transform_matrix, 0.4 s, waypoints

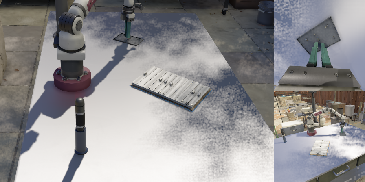R 294 433 35, 0 0 -100, 37 -93 0, 11. Camera 69 -1439 925, 13 82 -56, 99 -12 7
matrix: 0.929 0.369 0.004 0.294 0.369 -0.929 -0.002 0.433 0.003 0.003 -1.000 0.035; gripper: 0.011

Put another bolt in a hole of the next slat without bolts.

matrix: 0.931 0.365 -0.003 0.294 0.365 -0.931 -0.004 0.434 -0.004 0.002 -1.000 0.015
